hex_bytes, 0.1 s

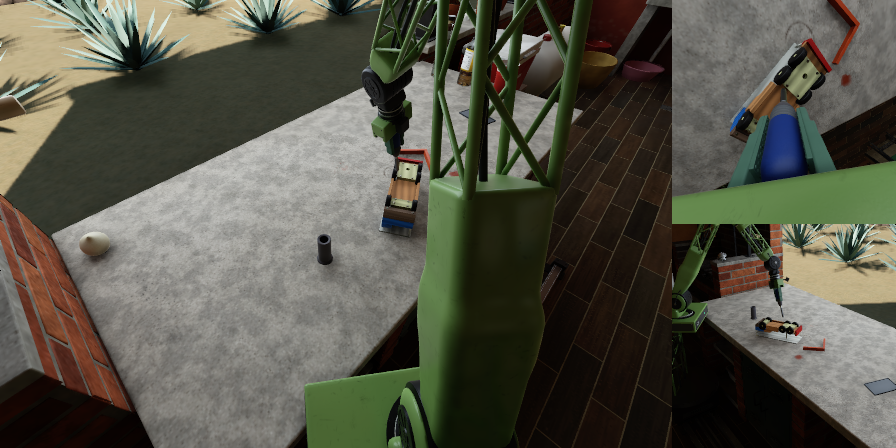R 178 510 762, 25 94 22, 68 -34 65, 32. Base. Head -8 48. Camera 740, 0 74 67, 100 0 0

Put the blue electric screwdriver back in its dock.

7E672975B83A80D877FFF800800800800800
